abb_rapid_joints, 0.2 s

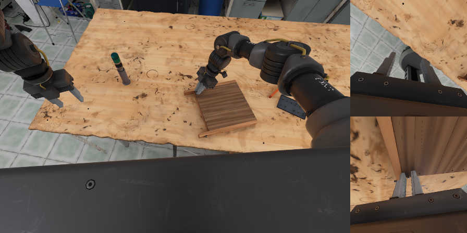R joints 70 16 -95 46 -65 15 10, 590 -160 48, -13 36 -92, -94 -34 0, 13. L joints 104 55 -106 126 -82 4 -4, 419 350 268, 0 0 -100, 26 -96 0, 60. Torso joints 811. Base. Camera 112 -4 725, 44 -3 -90, -6 -100 0
T_ROB_R: MoveAbsJ [69.8,15.8,-95.3,45.7,-65.0,15.5,10.0], vmax, fine, tool0;
T_ROB_R: g_MoveTo 13.0;
T_ROB_L: MoveAbsJ [103.9,55.0,-106.0,126.2,-81.9,3.6,-4.5], vmax, fine, tool0;
T_ROB_L: g_MoveTo 59.9;
Set_torso [811.1];
Set_base [0.0,0.0,0.0];

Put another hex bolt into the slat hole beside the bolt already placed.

T_ROB_R: MoveAbsJ [70.2,17.2,-94.4,48.7,-65.2,13.7,11.2], vmax, fine, tool0;
T_ROB_L: MoveAbsJ [103.9,55.0,-106.0,126.3,-81.9,3.6,-4.4], vmax, fine, tool0;
